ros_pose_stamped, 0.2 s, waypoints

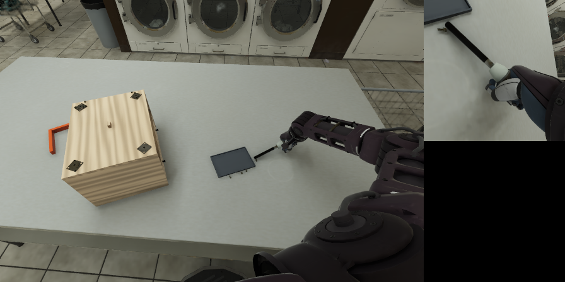R 396 -507 13, -36 -22 -91, 93 -11 -34, 0, tips 30 53 86, 17 30 59, 5 29 59, -7 26 55, -18 25 53. Base. Head -26 51. Camera 119 -37 649, 56 -27 -78, -44 -90 0
pose: {position: {x: 0.3959, y: -0.5071, z: 0.0129}, orientation: {x: -0.713, y: -0.667, z: 0.213, w: 0.043}}
gripper: {position: 0.0000}
thumb: {thumb_x: 0.0297, thumb_y: 0.0533, thumb_z: 0.0861}
index: {index_x: 0.0167, index_y: 0.0300, index_z: 0.0588}
middle: {middle_x: 0.0048, middle_y: 0.0287, middle_z: 0.0587}
ring: {ring_x: -0.0075, ring_y: 0.0255, ring_z: 0.0550}
little: {little_x: -0.0182, little_y: 0.0246, little_z: 0.0534}
base: {forward: 0.0000, left: 0.0000, turn_left: 0.000}
head: {pan: -0.450, tilt: 0.897}

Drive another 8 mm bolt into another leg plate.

pose: {position: {x: 0.3945, y: -0.5072, z: 0.0141}, orientation: {x: -0.712, y: -0.668, z: 0.212, w: 0.042}}
thumb: {thumb_x: 0.0284, thumb_y: 0.0556, thumb_z: 0.0852}
index: {index_x: 0.0179, index_y: 0.0390, index_z: 0.0458}
middle: {middle_x: 0.0044, middle_y: 0.0386, middle_z: 0.0506}
ring: {ring_x: -0.0087, ring_y: 0.0355, ring_z: 0.0459}
little: {little_x: -0.0187, little_y: 0.0338, little_z: 0.0395}
base: {forward: 0.0001, left: 0.0001, turn_left: 0.000}
head: {pan: -0.448, tilt: 0.897}
